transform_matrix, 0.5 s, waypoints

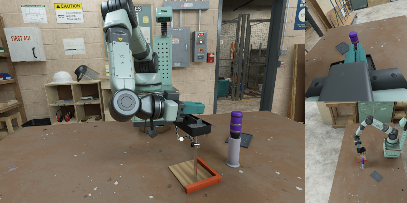R 459 98 250, -22 96 -15, 97 21 -7, 6. Camera 917 -73 391, -97 7 -24, 8 100 -4
matrix: 0.037 0.974 -0.221 0.459 0.157 0.213 0.964 0.098 0.987 -0.070 -0.145 0.250; gripper: 0.006

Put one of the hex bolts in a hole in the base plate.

matrix: 0.023 0.963 -0.268 0.469 0.098 0.265 0.959 0.084 0.995 -0.048 -0.088 0.232; gripper: 0.000
